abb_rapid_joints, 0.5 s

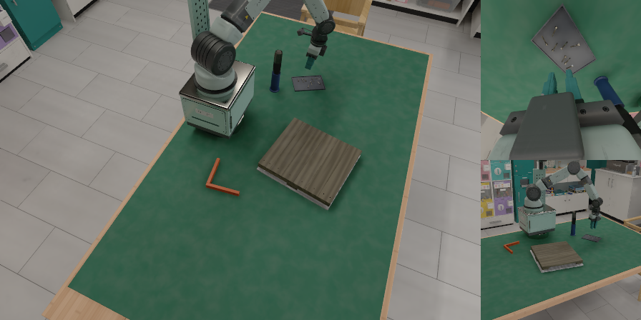R joints -70 54 -19 96 34 40 31, 262 398 96, -11 0 -99, -2 -100 0, 21. Camera 463 -848 1108, -23 51 -83, 91 41 0
MoveAbsJ [-69.8,54.2,-19.3,95.9,33.6,39.8,31.1], vmax, fine, tool0;
g_MoveTo 20.9;

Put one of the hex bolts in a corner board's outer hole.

MoveAbsJ [-65.7,53.1,-13.4,101.2,23.2,26.3,1.9], vmax, fine, tool0;
g_MoveTo 12.7;
